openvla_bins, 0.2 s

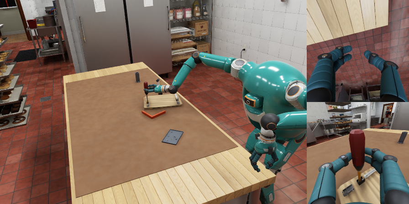R -52 -106 1921, -85 -4 53, 50 -42 76, 24, tips 0 -20 145, 12 21 146, -12 21 146. L 488 290 1075, 7 89 45, 100 -9 2, 29, tips 0 24 145, 12 -22 146, -12 -23 146. Base. Camera 1669, -7 -89 -45

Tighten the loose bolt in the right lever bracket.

128 129 129 128 128 128 18 128 128 128 128 128 128 128 128 128 128 128 128 128 128 128 59 128 128 128 128 128 128 128 128 128 128 128 128
